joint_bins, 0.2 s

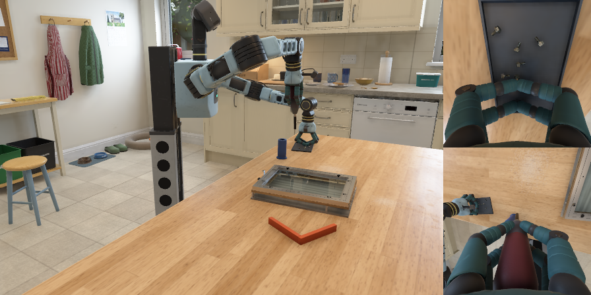R joints 123 49 -105 111 -66 77 -8, 445 -124 277, 12 22 -97, -36 -90 -25, 7, tips 19 -11 129, 19 12 129, -19 10 128, -19 -11 129. L joints 65 26 -75 64 68 -83 17, 570 177 -4, 0 1 -100, -95 32 0, 0, tips 19 5 108, 19 -5 108, -19 -6 108, -19 6 108. Torso joints 637. Base. Camera 198 -1501 485, -4 96 -28, 100 3 -1

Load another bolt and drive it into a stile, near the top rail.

128 128 128 128 128 128 128 0 128 128 128 128 128 128 128 128 128 128 128 128 129 129 129 130 128 126 129 0 128 127 128 128 129 127 128 129 127 128 127 127 128 128 128 128
